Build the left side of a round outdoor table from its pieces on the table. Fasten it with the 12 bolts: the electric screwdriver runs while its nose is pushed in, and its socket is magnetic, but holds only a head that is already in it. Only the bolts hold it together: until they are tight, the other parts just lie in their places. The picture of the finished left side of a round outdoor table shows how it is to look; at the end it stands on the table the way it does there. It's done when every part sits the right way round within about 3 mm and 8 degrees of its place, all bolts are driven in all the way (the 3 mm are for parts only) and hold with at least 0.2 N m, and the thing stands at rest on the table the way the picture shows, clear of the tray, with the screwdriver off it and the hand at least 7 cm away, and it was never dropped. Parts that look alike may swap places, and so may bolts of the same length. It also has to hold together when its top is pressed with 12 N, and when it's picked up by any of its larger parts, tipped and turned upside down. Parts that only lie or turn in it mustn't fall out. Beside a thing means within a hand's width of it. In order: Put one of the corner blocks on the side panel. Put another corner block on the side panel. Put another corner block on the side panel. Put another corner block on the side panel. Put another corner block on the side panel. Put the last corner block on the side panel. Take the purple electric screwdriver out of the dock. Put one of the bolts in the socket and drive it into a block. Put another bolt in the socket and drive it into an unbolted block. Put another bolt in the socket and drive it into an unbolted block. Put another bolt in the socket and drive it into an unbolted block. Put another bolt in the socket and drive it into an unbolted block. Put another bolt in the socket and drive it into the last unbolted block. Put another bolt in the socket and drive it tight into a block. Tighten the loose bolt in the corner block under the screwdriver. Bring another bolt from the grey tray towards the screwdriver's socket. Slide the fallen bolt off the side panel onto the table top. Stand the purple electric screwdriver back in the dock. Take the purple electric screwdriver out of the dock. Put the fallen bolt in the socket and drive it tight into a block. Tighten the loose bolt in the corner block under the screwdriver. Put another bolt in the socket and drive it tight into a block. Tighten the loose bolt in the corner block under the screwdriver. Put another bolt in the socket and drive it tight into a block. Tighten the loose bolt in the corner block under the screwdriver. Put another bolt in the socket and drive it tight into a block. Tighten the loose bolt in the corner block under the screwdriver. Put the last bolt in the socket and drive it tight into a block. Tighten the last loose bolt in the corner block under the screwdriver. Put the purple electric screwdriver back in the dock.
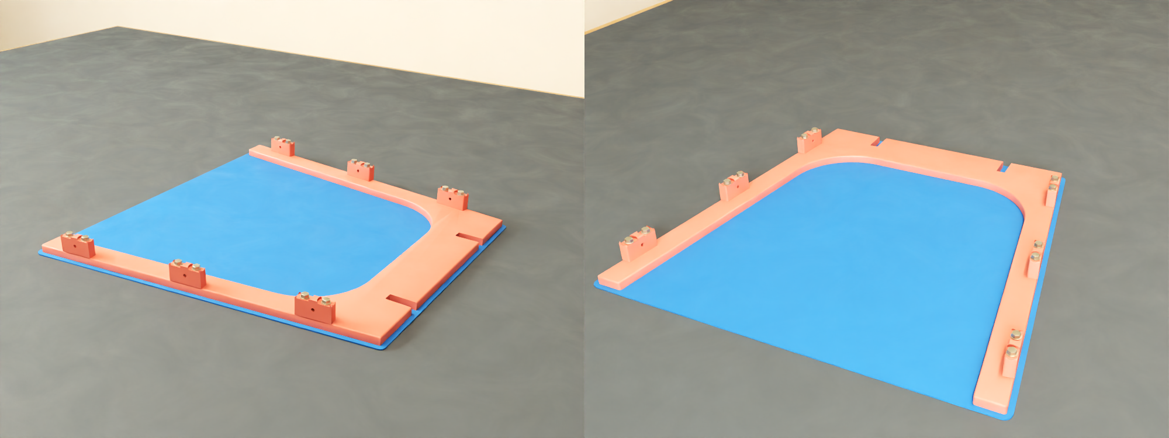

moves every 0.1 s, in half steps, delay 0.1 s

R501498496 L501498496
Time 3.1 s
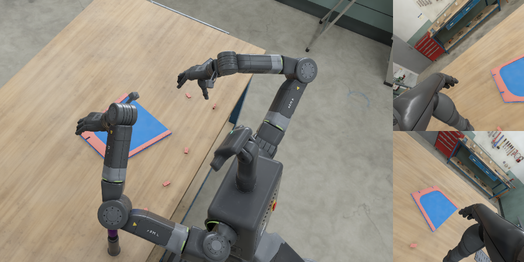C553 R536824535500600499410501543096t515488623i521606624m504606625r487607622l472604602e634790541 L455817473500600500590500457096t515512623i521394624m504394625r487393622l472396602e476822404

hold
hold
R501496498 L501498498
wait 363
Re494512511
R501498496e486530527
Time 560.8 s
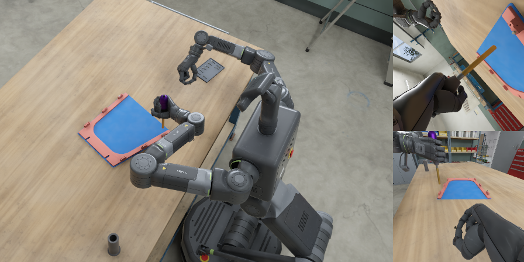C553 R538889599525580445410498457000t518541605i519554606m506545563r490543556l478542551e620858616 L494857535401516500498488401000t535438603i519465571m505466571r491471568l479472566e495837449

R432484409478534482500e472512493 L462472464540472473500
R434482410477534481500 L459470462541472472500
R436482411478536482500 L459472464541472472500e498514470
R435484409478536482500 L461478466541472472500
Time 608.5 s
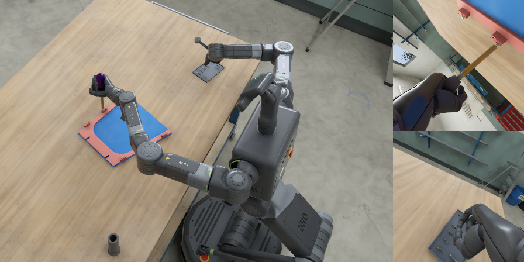C553 R560894643472596505543508590000t519541605i519554607m507545563r490543556l478541551e641844618 L428865566401510505493481402000t535438603i520464571m506466571r491470567l479472566e500842467

R446482412482446522500 L501486498
R448486411482446522500 L503472497
R447486410482446522500e511488499 L510452490504498493500
R447486410482446522500 L522438479508494484500m499489485
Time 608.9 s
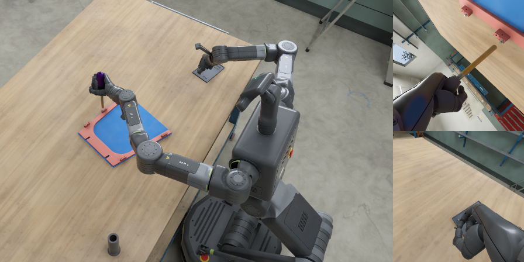C553 R549891625461590481507523597000t518541605i519554607m507545563r490543556l478541551e644842617 L428862566401510505493481402000t535438603i520464571m506466571r491470567l479472566e500841467

R444486410482446522500 L541422466514488470500
R441488414482446522500 L558416451520484457500
R439486414482446522500 L570412443523480449500l498489483
R440484412482448522500 L572416440525478448500l499489483e491446454
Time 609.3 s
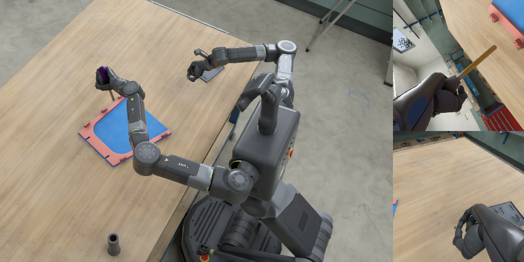C553 R539889609460582459473532591000t518541605i519554607m507545563r490543556l478541551e644842617 L435851560404527500497491400000t535438603i520464571m505466571r491470567l479472566e497832460

R441484411482448522500 L573428436525478451500l498489483
R441486414482448522500e453524503 L575440430525476456500
R440486412482448522500 L581462426525472466500
R440486409482446522500 L586486423523470478500r498487483
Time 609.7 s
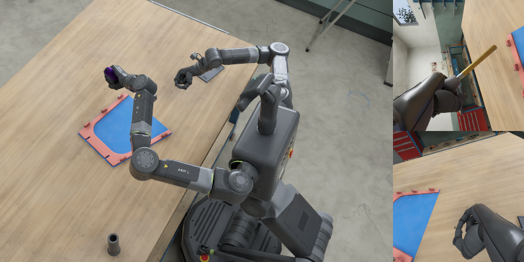C553 R526886589470569434435535567000t518541605i519554607m507545563r490543556l478541551e636847618 L452837546419559494513509401000t535438603i520464571m505466571r491470567l479472566e495824449

R441488408481446520500 L586518426520470491500l499489482
R438486411482448522500 L582536428517468504500m500489485
R442486416484454520500 L584552435515468510500e497528487
R449488427486460517500 L584564442514470511500
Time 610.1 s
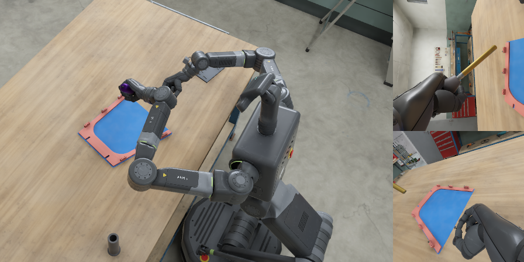C553 R514883570488556418411530534000t518541605i519554607m507545563r490543556l478541551e622854617 L469841532423563487533522408000t535438603i520464571m505466571r491470567l479472566e494826440

R463488441489468514500 L573566464511474512500
R474492456492476509500 L559564491506482508500
R484496472496484507500 L540552512505488504500
R490496481498490506500t501515491 L526542521m501489485e504520542
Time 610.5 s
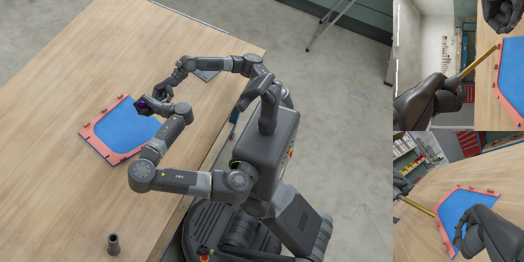C553 R507881559501550413404524513000t518541605i519554607m507545563r490543556l478541551e609861613 L481854526421558480543531415000t535438603i520464571m505466571r491470567l479472566e494833443

R493498489497494503500 L513526519
R496498492 L507514513498500499500r499487483
L503504505l499489482
R501498496 L503500503
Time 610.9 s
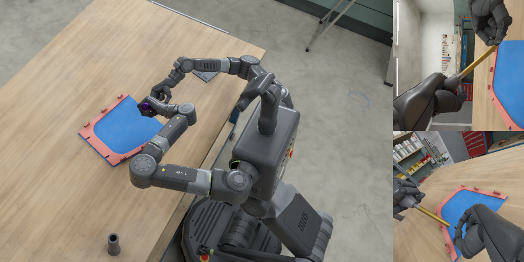C553 R506881558504548413403522508000t518541606i519554607m507545563r490543556l478541551e605863612 L484859530421558479545531416000t535438603i520464571m506466571r491470567l479472566e495836449

R501498496
hold
Li501492486m500489485
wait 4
Ri504485488
Lm499489485
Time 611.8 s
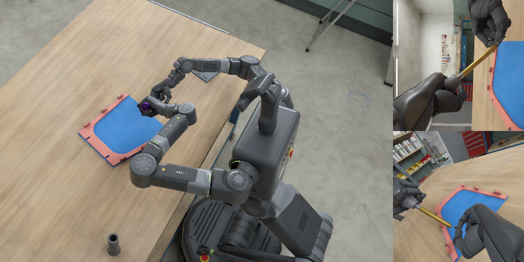C553 R506881557503549413403522509000t518541606i519554607m507545563r490543556l478541551e605863612 L484859530421558479545531416000t535438603i520464571m506466571r491470567l479472566e495837450

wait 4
Lr498487483
hold
Li501492485
Lm500489485
L500496497
L494498498504504495500
L488500498505506494500
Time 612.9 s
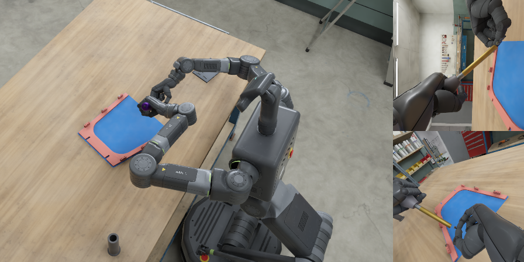C553 R506881557503549413403522509000t518541606i519554607m507545563r490543556l478541551e605863612 L484859530421558479545531416000t535438603i520464571m505466571r491470567l479472566e495837450

L491500498
Lm501489485
L502500501501500498500r499487483
L505502504
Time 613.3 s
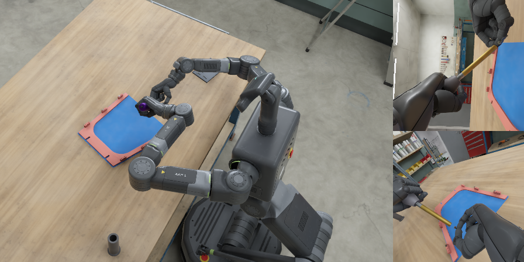C553 R506881557503549413403522509000t518541606i519554607m507545563r490543556l478541551e605863612 L482860530422560482543531415000t535438603i520464571m505466571r491470567l479472566e495837447

L505502504
L505502504
L504502501
L506502502
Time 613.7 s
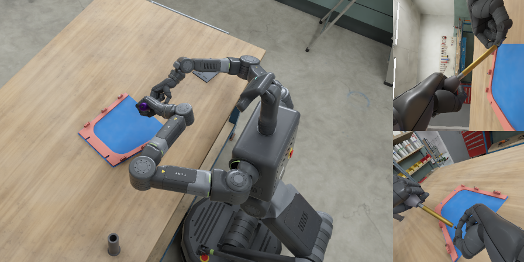C553 R506881557503549413403522509000t518541606i519554607m507545563r490543556l478541551e605863612 L482861531422560482544531416000t535438603i520464571m506466571r491470567l479472566e495838449

L504500501
L502500501
L500498500
Lm500489485
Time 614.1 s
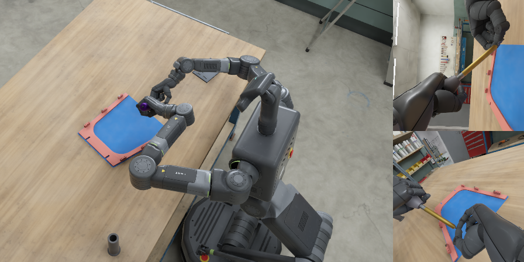C553 R506881557503549413403522509000t518541606i519554607m507545563r490543556l478541551e605863612 L483862532422560482544531416000t535438603i520464571m506466571r491470567l479472566e495839449

hold
hold
L501498496
hold
hold
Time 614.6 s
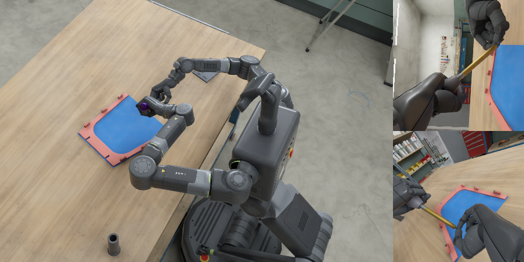C553 R506881557503548413403522509000t518541606i519554607m507545563r490543556l478541551e605863612 L483862532422560483543531416000t535438603i520464571m506466571r491470567l479472566e495839449

L503496497m499489485
R501496498 L504496498
hold
L504496498
L503494500
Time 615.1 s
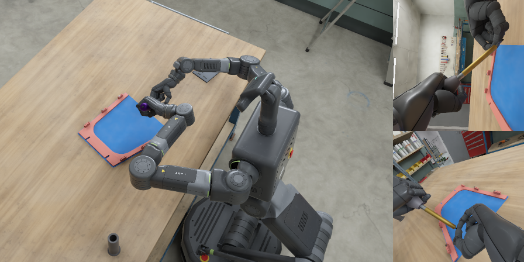C553 R506881557503549413403522509000t518541606i519554607m507545563r490543556l478541551e605863612 L483862532422560482544532416000t535438603i520464571m505466571r491470567l479472566e495839449

hold
L501494498500500500500
L501496498m500490484
L500496497l500489481
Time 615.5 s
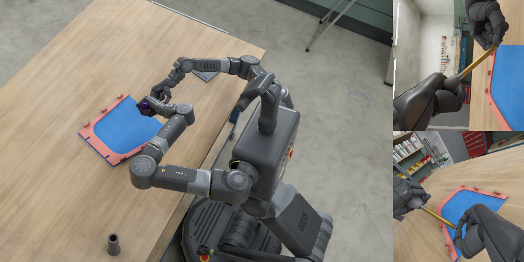C553 R506881557503549413403522509000t518541606i519554607m507545563r490543556l478541551e605863612 L483862532422560482544531416000t535438603i520464571m505466571r491470567l479472566e495839450

L500498497
L501498496
hold
Lm501489485l499489482
Li502492485
hold
Lr498487483
hold
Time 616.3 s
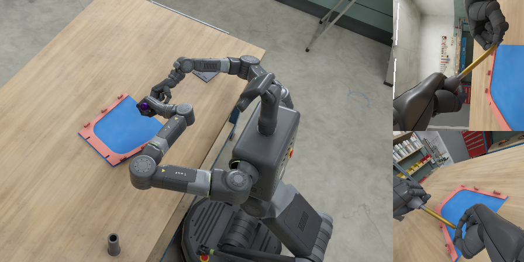C553 R506881557503549413403522509000t518541606i519554607m507545563r490543556l478541551e605863612 L483862532422560482544532416000t535438603i520465571m506466571r491471567l479472566e495839450

Lm500489485
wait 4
Rt501508496i502491494
Rt500501500i500499500
Rt500499500i500501500
Rt500498500i500502500
Rt500497500i500503500 Li501492486m499489485
Rt500496500i499504500m500500501r500499501l500500501
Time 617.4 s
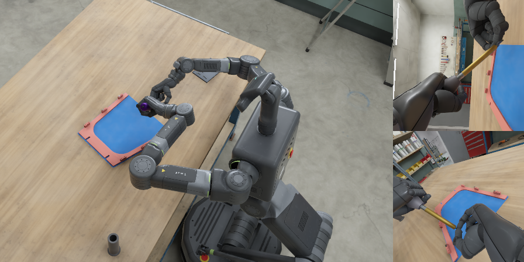C553 R506881557503549413403522509000t518541606i519554607m507545563r490543556l478541551e605863612 L483862532422560482544531416000t535438603i520465571m506466571r491471567l479472566e495839450

Rt500494500i499505500m500499505r500498504l500499503 Ll498489482
Rm500498507l501497504
Ri500502501m500498508r500498506l501498505 Lm500489485r499487483
Rm500500506r500500504l500499503
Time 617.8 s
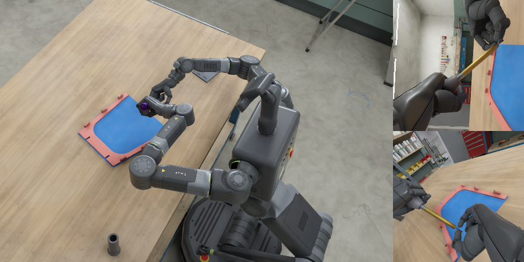C553 R506881558503549413403522509002t518535606i518560607m507543567r490541559l478540553e605863612 L483862532422560482544531416000t535438603i520464571m505466571r491470567l479472566e495839450

Rr500500503l500500502
Rr500500502l500500502 Ll499489482
Rm500501502r500500502
Rr500500502l500500502
Rr500500502l500500502
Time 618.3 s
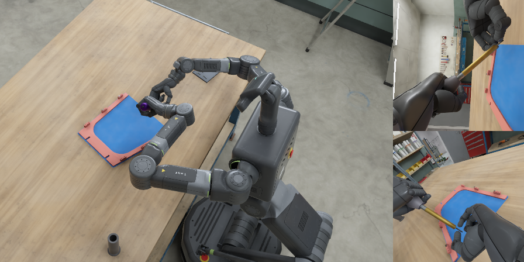C553 R506881558503549413403522509003t518534606i518560608m507544574r490541564l479539558e605863612 L483862532422560482544531416000t535438603i520464571m505466571r491470567l479472566e495839450

hold
hold
hold
Lm501489485
hold
hold
Ll499489483
hold
hold
Lm500489485
Li501492485
hold
Ll500489482
hold
hold
Ll499489482
hold
Lm499489485
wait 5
Lm500489486
hold
Ll499489483
hold
hold
hold
Lm501489485
hold
Ll498490483
hold
hold
hold
R502500501 L501494496l499489482
R504502514501500498500e503492505 L497486487
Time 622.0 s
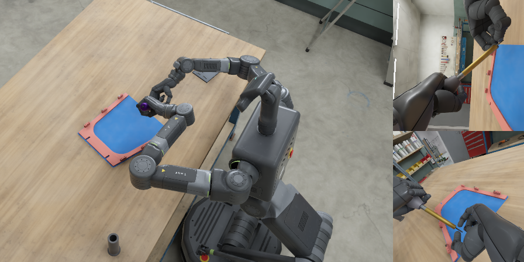C553 R506881557503549413403522509004t518534606i518560608m507544574r490541566l478539560e605863612 L483862532422560482544531416000t535438603i520464571m506466571r491470567l479472566e495839450

R509502533505504497500i500499499 L494476479497502500500
R517502552513514490500t500504499i500496498m500500499r500500499l501500499 L490466468491504505500m500489485l499489482
R522500567521524481500t500508497i501492496m500500497r500500497l501500497 L488468464483508512500e496466463
R527498581528534472500t501512494i502489494 L488478467471514520500
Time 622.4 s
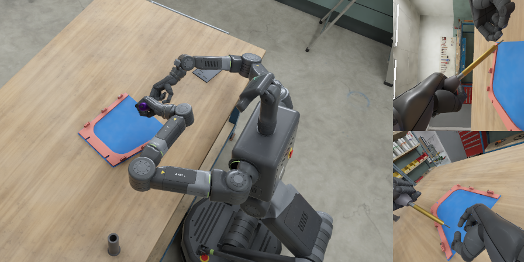C553 R506882562503550414404524511003t518534606i518560608m507544574r490541566l478539560e608860613 L482859530421559482543530415000t535438603i520464571m506466571r491470567l479472566e495837446

R526496588534540468500t501509496i502492496m500500497r500500497l501500497 L490490471461518525500
R528496590538542466500t499495503i499505503m500500502r500500502l500500502 L490496474457522527500
R526496588538542466500t499495503r500500502l500500502 L490498474456522526500m499490485
R524494587536542465500i499505503 L490500474457522527500e501468470
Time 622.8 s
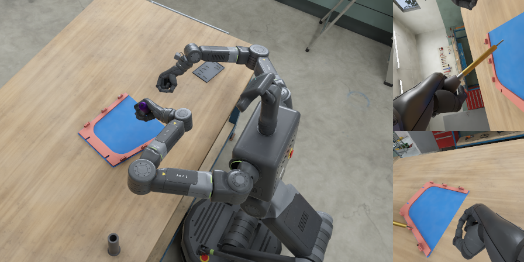C553 R512883581494569428418538543000t518541604i520553605m507544571r490540563l479539557e614850617 L479855523411540479528514405000t535438603i520464571m506466571r491470567l479472566e494830440

R526496586535544467500i499502501r500500502l500500501 L492502475459520526500
R531500585537544468500l500500501e486468501 L493506477464518522500
R539500586535546469500 L494512482470514517500
R549502586533550473500 L497520487483510512500
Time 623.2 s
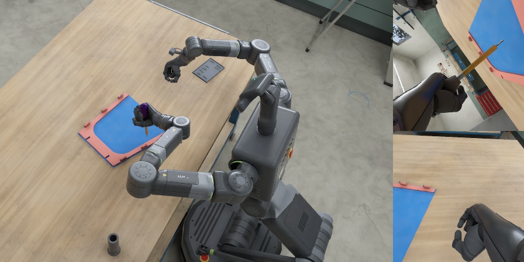C553 R517884600493585449444539573000t517536606i518558607m507544574r490540566l479539559e613844618 L477856519403517484514489402000t535438603i520464571m505466571r491470567l479472566e495825434

R558506584530554478500 L498524493492504504500r498487484
R570506578529556487500 L498520496i502492485m500490484
R583504573526558493500 L498512499
R592506567525560497500 L503506500
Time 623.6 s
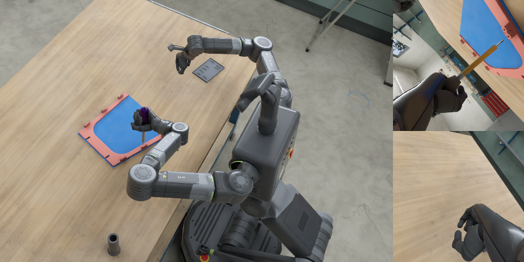C553 R528885618491595470480528594000t517536606i518558607m507544574r490540566l479539559e616841619 L476860518401510487511481402000t535438603i520464571m505466571r491470568l479472566e495826433

R595504567524560502500e557492503 L503500500
R595504567523560503500
R593504566523560503500 L500498497
R590508563523560503500 Lm501489485
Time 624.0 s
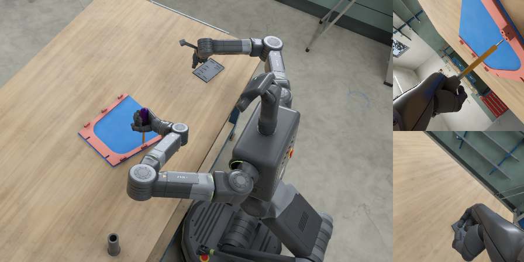C553 R546886633483598492521512597000t517536606i518558607m507544574r490540566l479539559e628839620 L476861518401511487511481402000t535438603i520464571m505466571r491470568l479472566e494827433

R583516557522556502500 L500498497500500500500r499487483
R570530547517546501500
R552540532513532500500
R527542517507518501500
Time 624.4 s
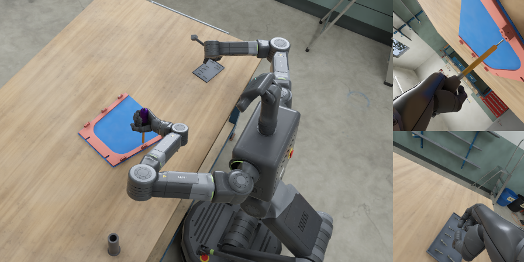C553 R563890646482598512555500583000t517536606i518558607m507544574r490540566l479539559e636840619 L476861518401510487511481402000t535438603i520464571m506466571r491470567l479472566e494827433

R511536506
R503524500
R503514497 Li501492485
R501506496 Lm500490485
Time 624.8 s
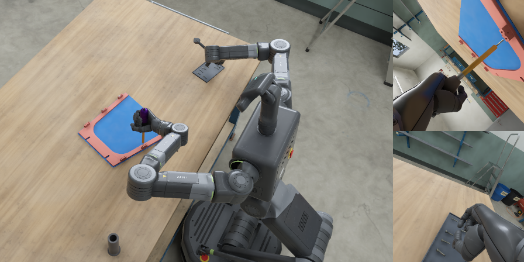C553 R567898649483597517562497579000t517536606i518558607m507544574r490540566l479539559e637842619 L476861518401510487511481402000t535438603i520464571m506466571r491470567l479472566e494827433

hold
R500498497
hold
R501498498
Lm499490485
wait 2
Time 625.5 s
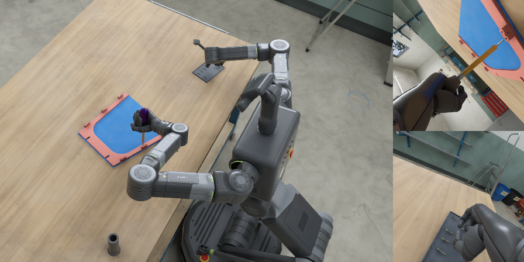C553 R567899649483597517562497579000t517536606i518558607m507544574r490540566l479539559e637843619 L476861518401510487511481402000t535438603i520464571m505466571r491470567l479472566e494827433

hold
hold
hold
hold
hold
Lm500490485r498488483
hold
hold
hold
hold
Lm501489485
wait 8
Lm500490485
hold
hold
Lr499487482
L501498496
L501500493
hold
L499502494
L500502497503500500500m499489485
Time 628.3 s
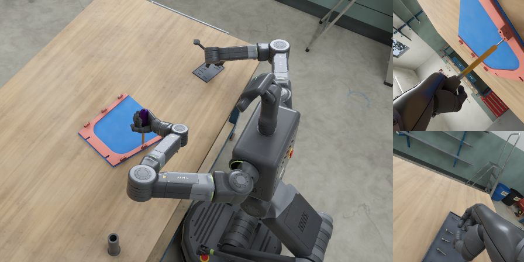C553 R567899649483597517562497579000t517536606i518558607m507544574r490540566l479539559e637843619 L476862518401510487511481402000t535438603i520464571m506466571r491470567l479472566e494828433

L500504497
L503504497
L503504497
L503504497
